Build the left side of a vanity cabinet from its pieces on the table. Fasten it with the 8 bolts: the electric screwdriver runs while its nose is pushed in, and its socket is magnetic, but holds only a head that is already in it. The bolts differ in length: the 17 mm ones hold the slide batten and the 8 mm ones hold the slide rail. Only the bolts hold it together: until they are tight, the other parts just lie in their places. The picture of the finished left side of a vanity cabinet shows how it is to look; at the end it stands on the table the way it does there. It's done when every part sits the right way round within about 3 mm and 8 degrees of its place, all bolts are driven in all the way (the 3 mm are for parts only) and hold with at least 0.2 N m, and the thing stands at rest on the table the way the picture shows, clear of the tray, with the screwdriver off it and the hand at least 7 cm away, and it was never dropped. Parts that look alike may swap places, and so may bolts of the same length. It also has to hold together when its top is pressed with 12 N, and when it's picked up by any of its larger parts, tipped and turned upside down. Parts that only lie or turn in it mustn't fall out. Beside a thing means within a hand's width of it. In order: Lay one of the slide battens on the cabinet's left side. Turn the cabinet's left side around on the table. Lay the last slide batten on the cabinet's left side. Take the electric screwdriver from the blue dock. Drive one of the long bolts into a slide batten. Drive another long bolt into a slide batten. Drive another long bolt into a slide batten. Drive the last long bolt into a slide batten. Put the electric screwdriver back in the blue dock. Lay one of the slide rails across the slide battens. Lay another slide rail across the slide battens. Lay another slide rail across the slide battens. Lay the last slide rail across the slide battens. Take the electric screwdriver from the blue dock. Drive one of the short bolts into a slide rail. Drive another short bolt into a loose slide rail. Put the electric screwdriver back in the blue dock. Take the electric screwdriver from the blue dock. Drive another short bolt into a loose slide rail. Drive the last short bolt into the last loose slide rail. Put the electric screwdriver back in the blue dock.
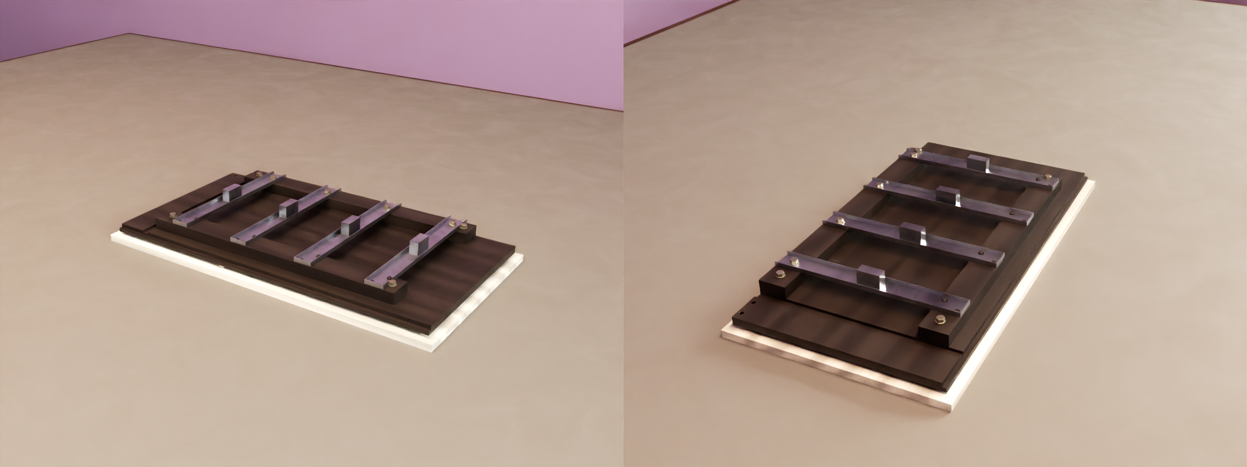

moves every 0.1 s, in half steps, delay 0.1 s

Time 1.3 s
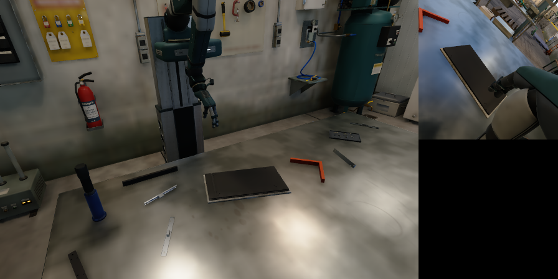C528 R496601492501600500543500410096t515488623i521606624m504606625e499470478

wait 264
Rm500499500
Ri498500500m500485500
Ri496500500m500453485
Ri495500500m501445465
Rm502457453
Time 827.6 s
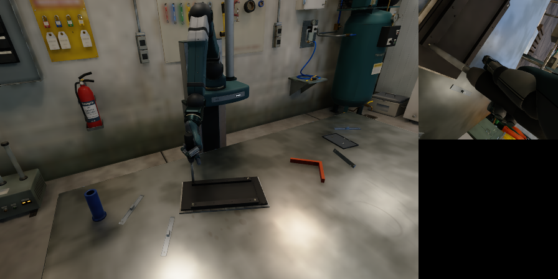C528 R468608423430548447570533436000t566596578i521532572m505533571e492495512

R500506500i501502491
R500506500
R499506501
hold
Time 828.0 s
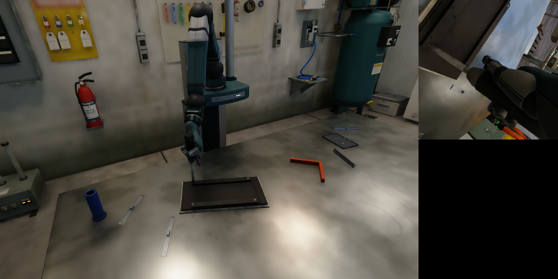C528 R468608423430548447570533436000t566596578i521531572m505533570e492495512

R499506501
R499508501
hold
hold
R500506503
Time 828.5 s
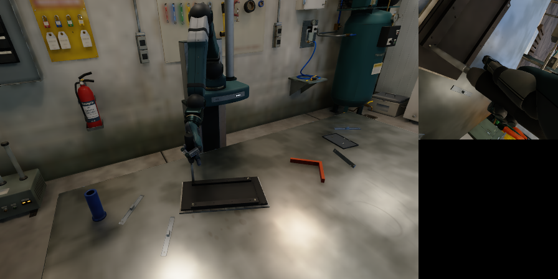C528 R468608423430548448570533436000t566596578i521531571m505533570e492495512

hold
hold
hold
R500508500
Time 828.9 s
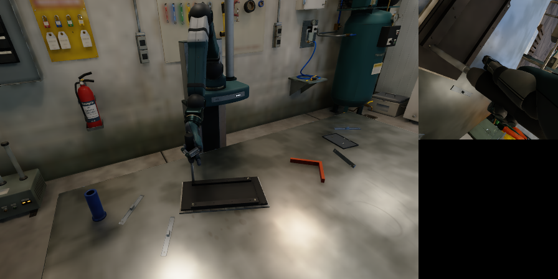C528 R468608423430548447570533436000t566596578i521531572m505533570e492495512

hold
hold
hold
hold
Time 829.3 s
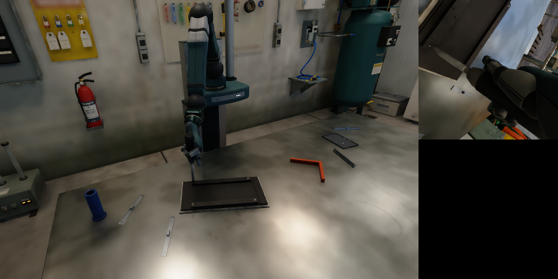C528 R468609423430548447570533436000t566596578i521531571m505533570e492495512

R499508501
hold
hold
R499508501
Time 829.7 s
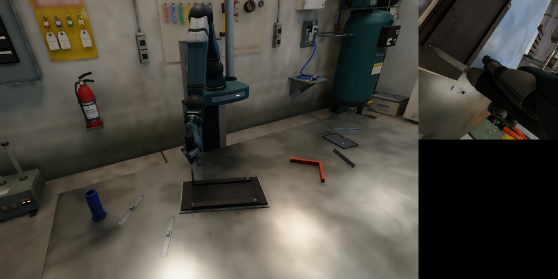C528 R468609423430548447570533436000t566596578i521531571m505533570e492496512

R497508500
hold
hold
R499508501
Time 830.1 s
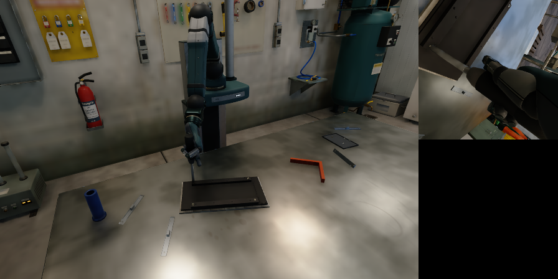C528 R468609423430548448570533437000t566596578i521531571m505533570e492496512

hold
hold
R497508500
hold
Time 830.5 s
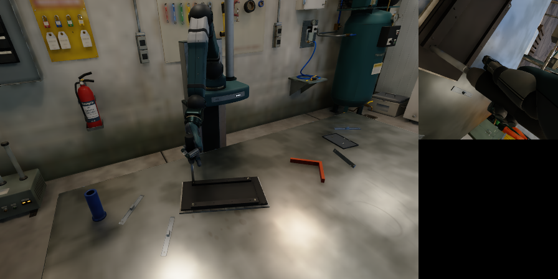C528 R468609423430548447570533437000t566596578i521531571m505533570e492496511

hold
R499508501
hold
hold
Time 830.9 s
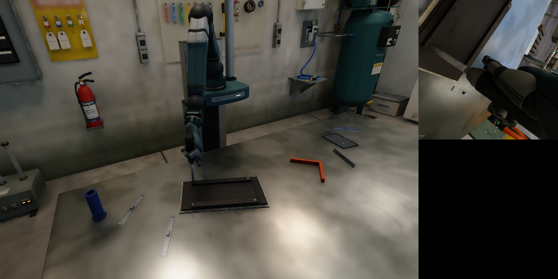C528 R468609423430548447570533437000t566596578i521531571m504533570e492496511

hold
hold
hold
R497510500
